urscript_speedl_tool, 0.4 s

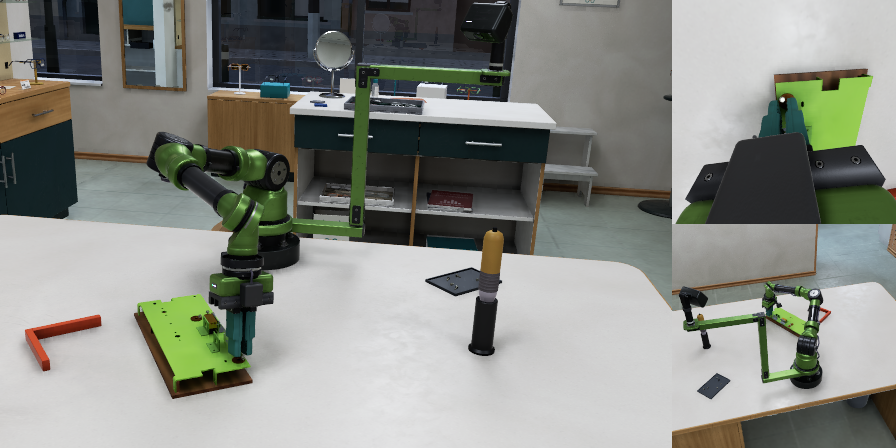R -137 563 1067, 0 98 -18, -84 -10 -54, 10. Camera 612, 1 31 95, 100 -4 0

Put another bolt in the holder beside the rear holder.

speedl(in_tool([0.007, 0.005, -0.045, 0.00, 0.00, 0.00]), a=5)
rq_move(182)
